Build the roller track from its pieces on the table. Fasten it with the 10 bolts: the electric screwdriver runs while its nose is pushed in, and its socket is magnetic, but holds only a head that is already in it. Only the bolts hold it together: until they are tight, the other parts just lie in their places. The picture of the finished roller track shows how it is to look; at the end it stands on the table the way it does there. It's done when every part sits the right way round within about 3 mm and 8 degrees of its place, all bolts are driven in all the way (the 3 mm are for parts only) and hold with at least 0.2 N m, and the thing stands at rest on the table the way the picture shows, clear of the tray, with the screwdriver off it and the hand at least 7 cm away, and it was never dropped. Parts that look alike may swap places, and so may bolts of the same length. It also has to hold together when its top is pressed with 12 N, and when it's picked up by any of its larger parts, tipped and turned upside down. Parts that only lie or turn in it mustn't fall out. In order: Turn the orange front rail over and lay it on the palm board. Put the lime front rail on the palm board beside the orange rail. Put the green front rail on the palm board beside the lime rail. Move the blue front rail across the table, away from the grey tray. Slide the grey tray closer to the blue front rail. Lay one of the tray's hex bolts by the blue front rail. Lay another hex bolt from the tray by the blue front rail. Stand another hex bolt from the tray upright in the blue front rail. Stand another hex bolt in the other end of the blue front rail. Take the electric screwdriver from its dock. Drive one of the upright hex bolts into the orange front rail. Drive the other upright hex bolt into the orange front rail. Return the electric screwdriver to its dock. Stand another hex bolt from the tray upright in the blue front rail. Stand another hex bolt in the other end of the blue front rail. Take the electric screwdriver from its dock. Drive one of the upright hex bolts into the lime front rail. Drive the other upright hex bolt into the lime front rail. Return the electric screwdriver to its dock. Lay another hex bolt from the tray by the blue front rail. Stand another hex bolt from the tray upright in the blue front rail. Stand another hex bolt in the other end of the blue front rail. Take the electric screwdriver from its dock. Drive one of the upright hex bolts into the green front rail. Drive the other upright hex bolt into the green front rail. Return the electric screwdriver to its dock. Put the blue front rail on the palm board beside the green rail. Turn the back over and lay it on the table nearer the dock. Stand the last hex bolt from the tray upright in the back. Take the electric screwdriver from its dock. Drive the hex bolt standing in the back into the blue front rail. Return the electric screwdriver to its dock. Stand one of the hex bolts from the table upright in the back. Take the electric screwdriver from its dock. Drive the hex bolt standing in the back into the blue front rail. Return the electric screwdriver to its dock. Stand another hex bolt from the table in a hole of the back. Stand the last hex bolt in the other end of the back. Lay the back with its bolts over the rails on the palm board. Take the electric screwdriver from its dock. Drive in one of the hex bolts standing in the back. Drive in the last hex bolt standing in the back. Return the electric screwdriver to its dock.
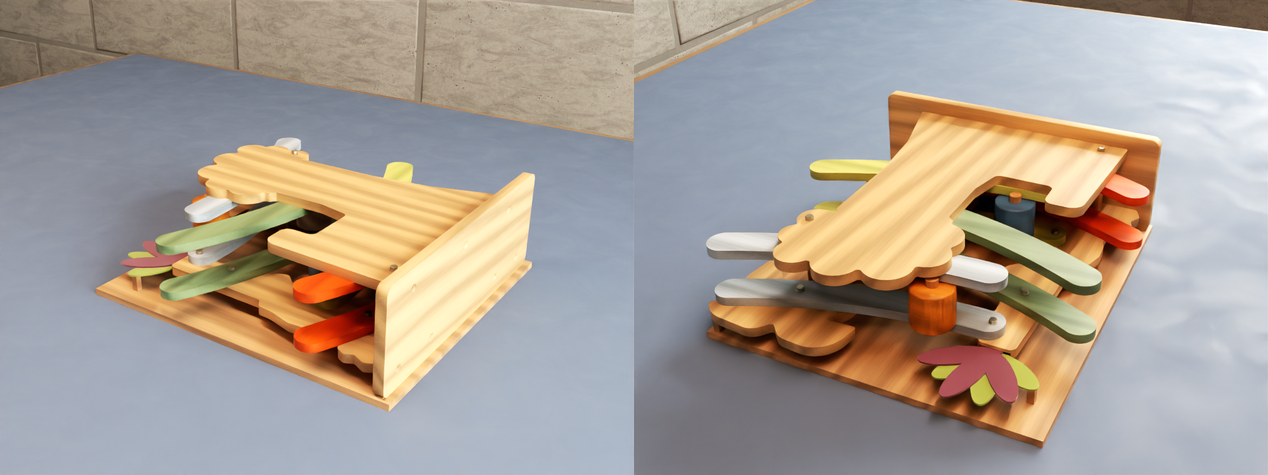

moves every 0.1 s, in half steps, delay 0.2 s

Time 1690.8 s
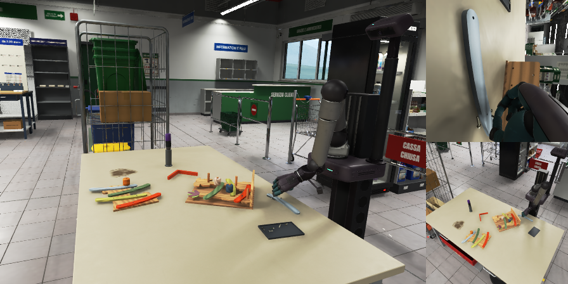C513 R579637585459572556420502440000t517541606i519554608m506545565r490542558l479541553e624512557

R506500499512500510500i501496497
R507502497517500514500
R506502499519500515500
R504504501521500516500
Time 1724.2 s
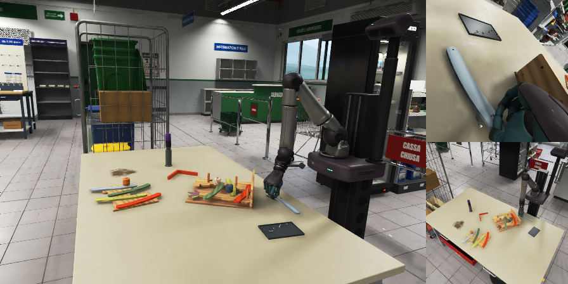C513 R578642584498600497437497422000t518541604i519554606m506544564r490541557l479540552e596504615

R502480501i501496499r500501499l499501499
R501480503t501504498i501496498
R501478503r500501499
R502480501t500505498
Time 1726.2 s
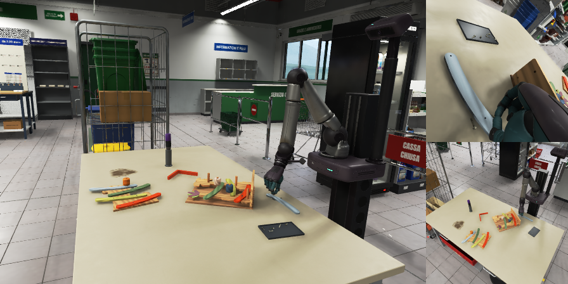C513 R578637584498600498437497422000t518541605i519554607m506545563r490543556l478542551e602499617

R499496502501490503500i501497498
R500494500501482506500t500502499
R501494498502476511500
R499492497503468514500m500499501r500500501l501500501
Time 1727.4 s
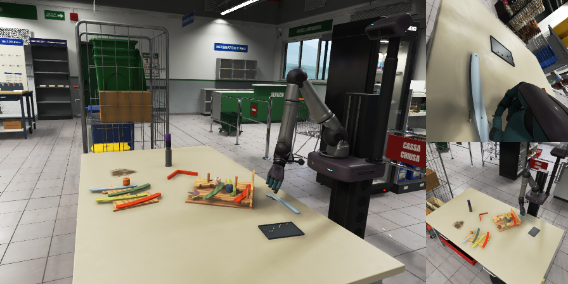C513 R577635583475597495484491402000t518541605i519554607m506544564r490542558l478541553e602500619

R506500499499460523500
R506498499498462525500
R504498498500462526500
R504498498500462526500t500502499
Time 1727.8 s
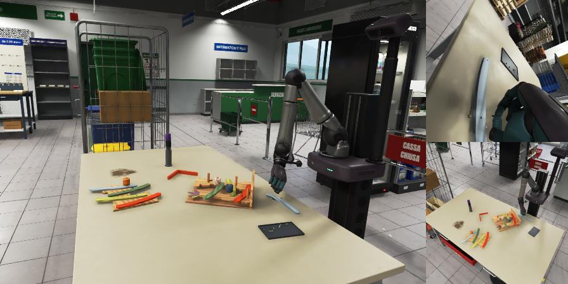C513 R578635582464592488509491401000t518541605i519554607m506544565r490542558l478541553e600501620

R503498499497462527500
R504500501497462527500
R504500501497464527500
R504500501497464527500
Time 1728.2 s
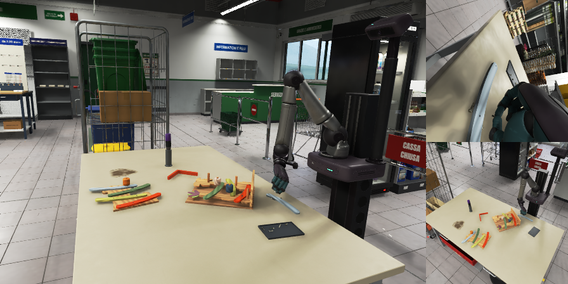C513 R577634581453585478533493406000t518541605i519554607m506544565r490542558l478541553e598503621

R504502501497466527500
R503508502495468526500
R503512502496474521500
R502516501497480515500
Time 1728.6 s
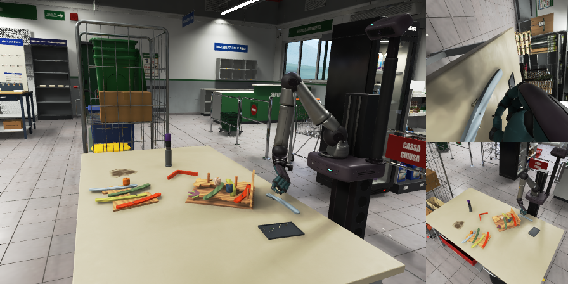C513 R578634581446577466552499415000t518541605i519554607m506544565r490542558l478541553e595505622

R502516501498488511500
R502514501
R502510501
R502504501
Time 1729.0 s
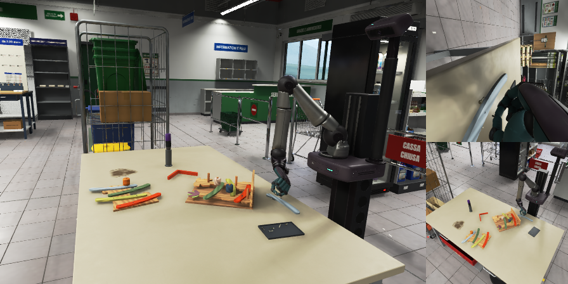C513 R578637581444572460560502420000t518541605i519554607m506544565r490542558l478541553e592509624

hold
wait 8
R502500501498498503500
R503500502496498507500
R505502503492498512500t500501500
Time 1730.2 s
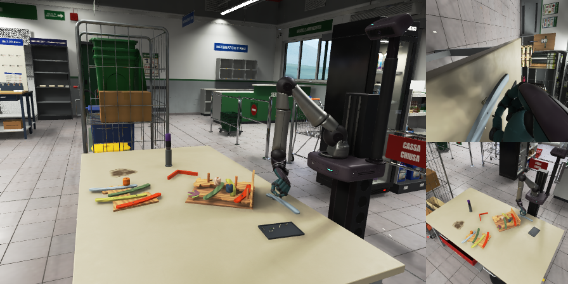C513 R578638581444572460560502420000t518541605i519554607m506544565r490542558l478541553e591510624

R507502504489500517500
R507502504485500519500
R507502504484500521500
R507504504483498522500
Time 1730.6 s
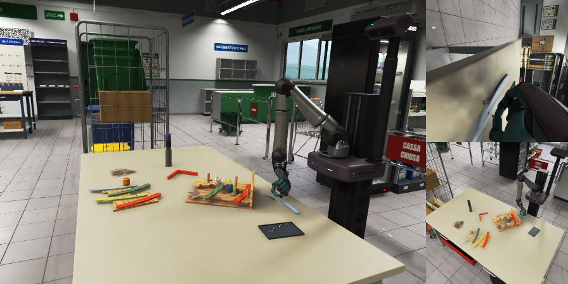C513 R578638581439566456560502420000t518541605i519554607m506544565r490542558l478541553e589514628

R507504504483498522500
R505504503485498519500
R503502502488500514500i500497498
hold
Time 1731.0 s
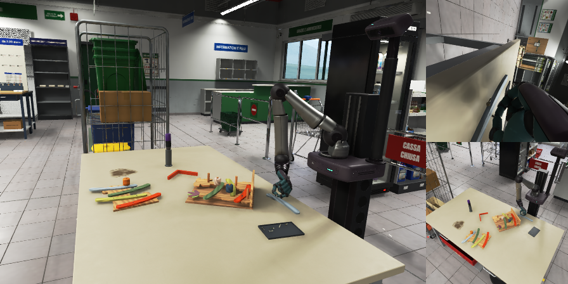C513 R579638581432553449561502421000t518541606i519554607m506544565r490542558l478541553e585521635

R502498501497500505500
hold
hold
hold
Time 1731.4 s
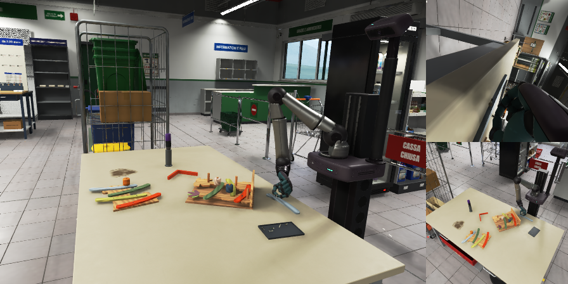C513 R579638581429547447561502421000t518541606i519554607m506544565r490542558l478541553e584523637

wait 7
R504502501
hold
R504504501
hold
R500502500i501497498
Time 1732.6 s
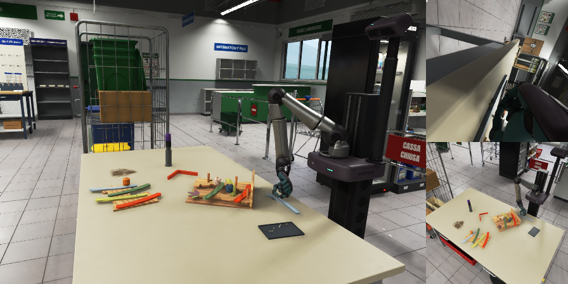C513 R579638581429547447561502421000t518541606i519554607m506544565r490542558l478541553e583524637

R501502498
hold
R501500498
R501500498
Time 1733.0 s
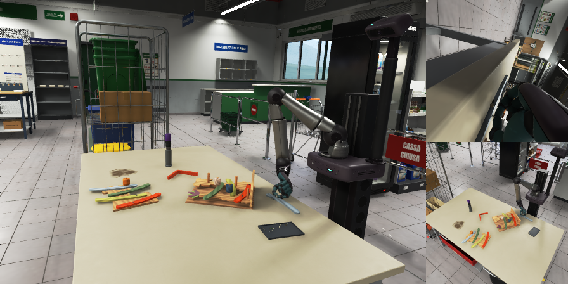C513 R579639581429547447561502421000t518541606i519554607m506544565r490542558l478541553e583524637

R500500500499500502500
R500500500494500506500
R502500501492502509500
R502500501490500512500
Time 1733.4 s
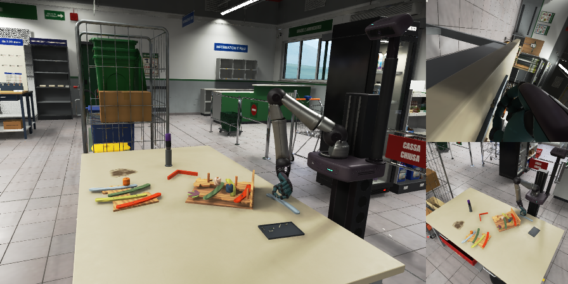C513 R579639581429547447561502421000t518541606i519554607m506544565r490542558l478541553e583525637

R502500501490500515500
R504502501491500513500
R504500501493500510500
R506500499
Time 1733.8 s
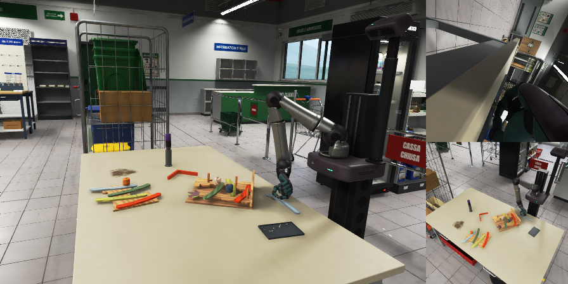C513 R579639581426538445560502420000t518541606i519554607m506544565r490542558l478541553e581530641

R506500499
hold
hold
hold
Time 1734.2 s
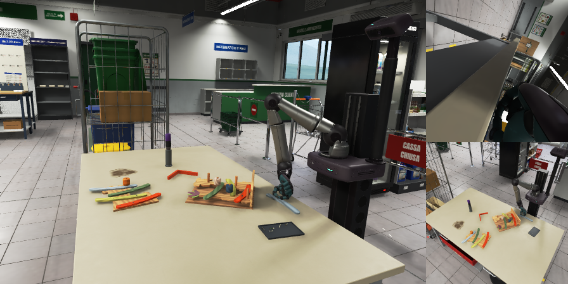C513 R579639581425535444560502420000t518541606i519554607m506544565r490542558l478541553e581532642

hold
hold
hold
Rt501502499
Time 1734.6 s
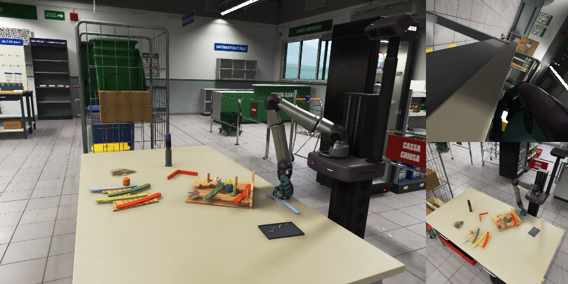C513 R579639581425535444560502420000t518540606i519554607m506544565r490542558l478541553e581532642

hold
hold
hold
hold
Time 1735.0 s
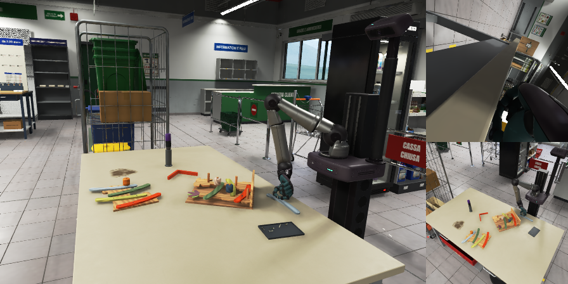C513 R579639581425535444560502420000t518541606i519554607m506544565r490542558l478541553e581532642

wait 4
Rt500501500i500498499
Rt500501500i500499500
Rt500499500i500501500
hold
Rt500498500i500502500
Rt500498500i500502500
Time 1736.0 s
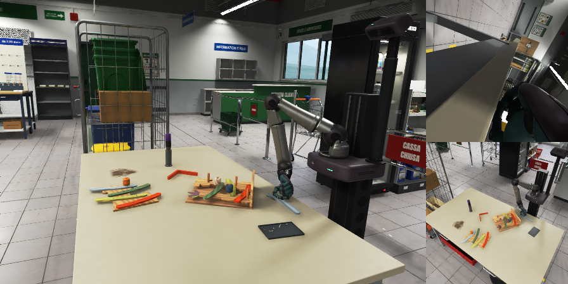C513 R579639581425535444560502420000t518540606i519554607m506544565r490542558l478541553e581532642

hold
hold
Ri500501500
hold
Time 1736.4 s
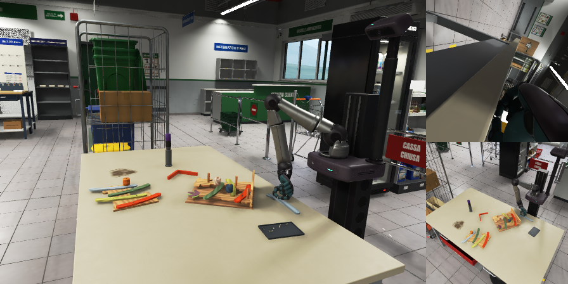C513 R579639581425535444560502420000t518538606i519556607m506545565r490542558l478541553e581532642

Rt500497500i499504500
Ri499504500
hold
Rm500500502r500499502l500500501
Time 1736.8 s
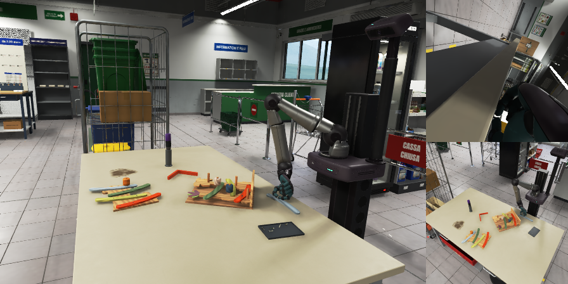C513 R579639581425535444560502420000t518537606i519558607m506545565r490542558l478541553e581532642

R503498499t500498501i500500501m500499505l501498503
R503494502m500499507r500497504
R503486502502500497500l501498503
R504476505507500490500m500500504r500499503l500500502
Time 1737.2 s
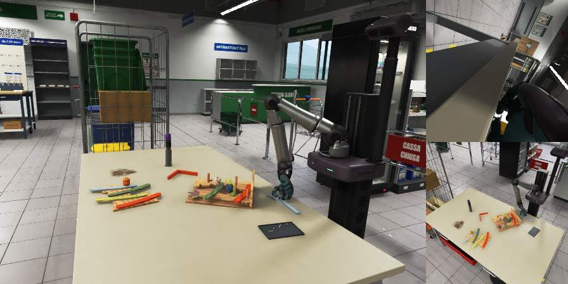C513 R579639581425535444560502420003t518534606i518560607m506544568r490541560l479540554e581532642

R506466506513500484500t500499500i500501500r500500502l500500502
R508460505518500476500m500500502r500500502l500500502
R511462505519500474500r500500502
R509472504517500478500l500500502
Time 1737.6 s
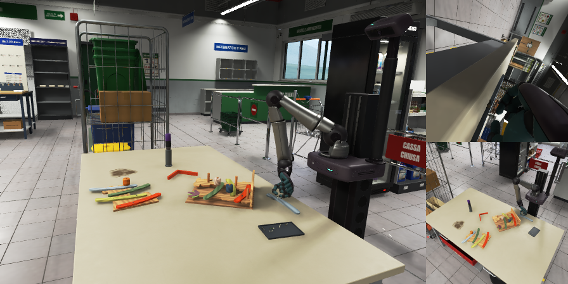C513 R580635582427542446561502420004t518533607i518561608m506543573r490539563l479539557e585521638

R508482505513500484500r500501501
Rr500501501
Rr500501501
hold
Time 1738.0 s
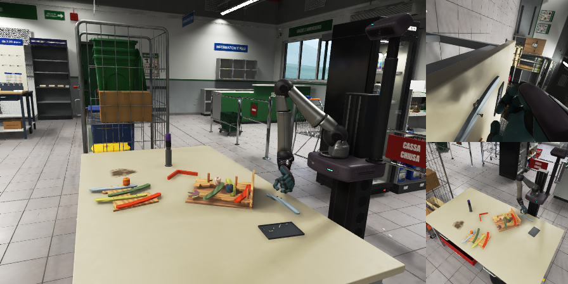C513 R582631582433556450561502421005t518533606i518561608m506543574r490539565l479539559e592511632

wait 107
R501494498
R501484498
R500476500
R502472501
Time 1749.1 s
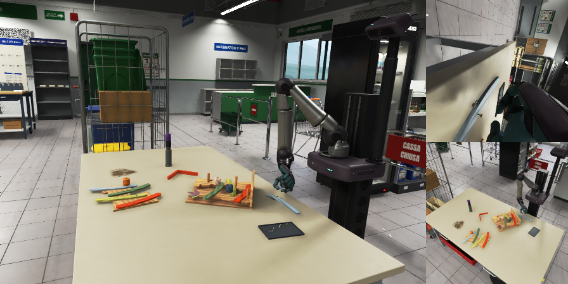C513 R582631582434557451561502421005t518533607i518561608m506543574r490540566l479539560e592510631

R501476503
hold
hold
hold
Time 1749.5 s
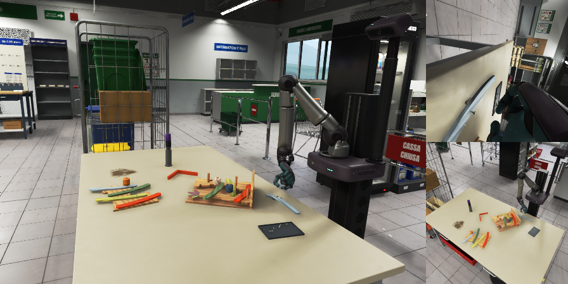C513 R581627583434557451561502421005t518533607i518561608m506543574r490540566l479539560e596506630

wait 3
B500505500
B500516499
B500531499
B499545499
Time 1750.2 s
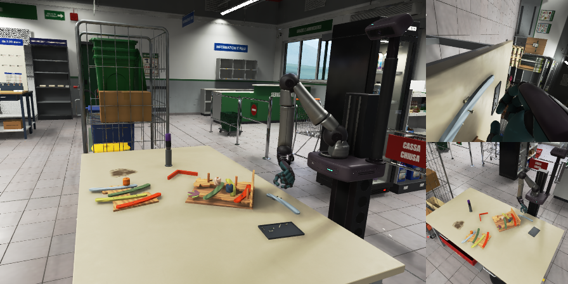C513 R582626582434556451561502421005t518533607i518561608m506543574r490540566l479539560e597506628

B499555498
R504498498 B499560498
B500561498
B500558498
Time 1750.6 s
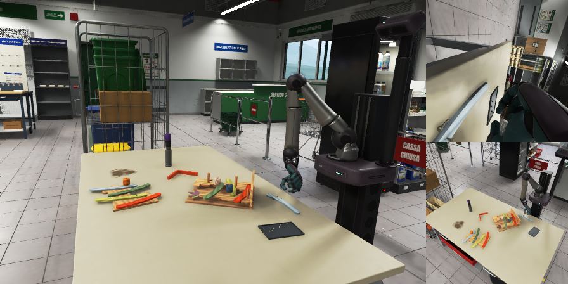C513 R590626564434556451561502420005t518533607i518561608m506543574r490540566l479539560e606506608

B500552498
B499542499
B499528499
B500513499
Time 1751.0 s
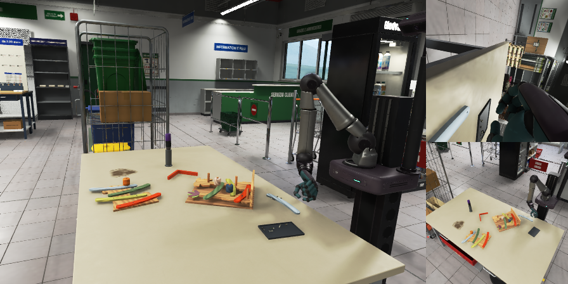C513 R598626544433557451560502420005t518533607i518561608m506543574r490540566l479539560e613506592

hold
hold
hold
hold
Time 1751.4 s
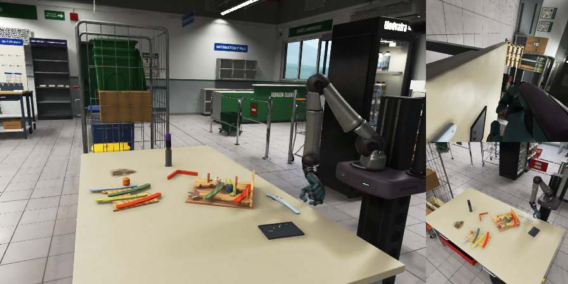C513 R600626538433557452560502420005t518533607i518561608m506543574r490540566l479539560e616506586

hold
hold
hold
hold
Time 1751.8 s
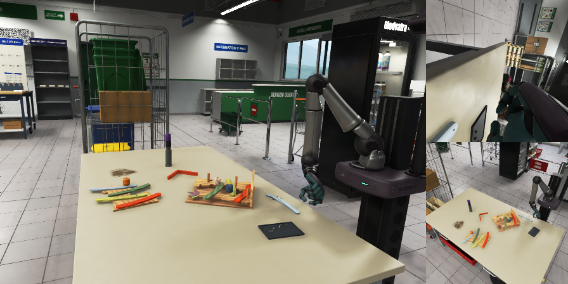C513 R600626538433557452560502420005t518533607i518561608m506543574r490540566l479539560e616506585

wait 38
R498498499499504497500
R493496496498508492500
R488494490497514486500
R481492485498522482500
R473490480498528477500
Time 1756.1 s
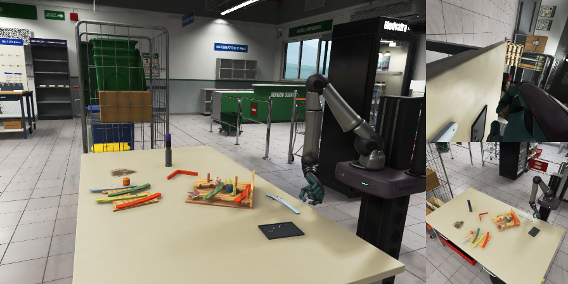C513 R600626538434558453558500418005t518533607i518561608m506543574r490540566l479539560e616505585

R468488476498534474500
R461488472496536473500
R458490473496538473500
R456490476497538476500
